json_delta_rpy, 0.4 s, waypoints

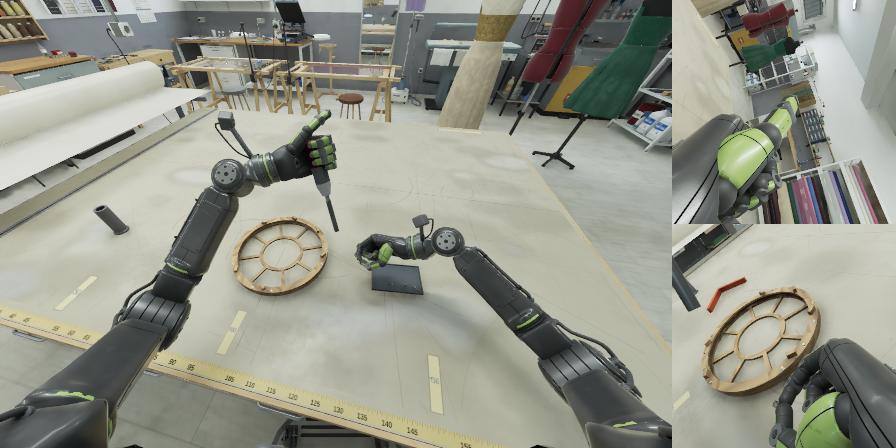R 445 -59 870, -43 75 -50, 90 39 -18, 0, tips 18 40 106, 19 53 107, 7 45 63, -10 43 56, -22 42 51. L 507 -9 1174, -37 -87 34, -89 44 16, 0, tips 65 -95 79, 23 -33 64, 5 -30 64, -11 -30 64, -29 -45 75. Base. Head 0 45. Camera 105 -1 1364, 70 0 -71, 0 -100 0

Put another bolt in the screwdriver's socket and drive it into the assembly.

{"right": {"position": {"x": -4.3, "y": 17.8, "z": 2.6}, "rotation": {"roll": 8.0, "pitch": 6.2, "yaw": -19.4}, "thumb": {"thumb_x": 1.0, "thumb_y": 5.9, "thumb_z": -3.4}, "index": {"index_x": 1.0, "index_y": -5.8, "index_z": -3.2}, "middle": {"middle_x": 0.0, "middle_y": 0.0, "middle_z": -0.1}, "ring": {"ring_x": -0.1, "ring_y": 0.1, "ring_z": 0.4}, "little": {"little_x": 0.6, "little_y": 0.0, "little_z": 0.9}}, "left": {"position": {"x": 0.0, "y": 0.0, "z": 0.2}, "rotation": {"roll": 0.2, "pitch": 0.0, "yaw": 0.0}, "thumb": {"thumb_x": -0.8, "thumb_y": -0.7, "thumb_z": -0.2}, "index": {"index_x": -0.4, "index_y": -3.7, "index_z": -2.3}, "middle": {"middle_x": 0.0, "middle_y": -4.5, "middle_z": -5.8}, "ring": {"ring_x": -0.4, "ring_y": -3.4, "ring_z": -5.0}, "little": {"little_x": -0.2, "little_y": -0.4, "little_z": -1.4}}, "base": {"forward": -0.6, "left": 0.4, "turn_left": 0.0}, "head": {"pan": 0.3, "tilt": 0.0}}
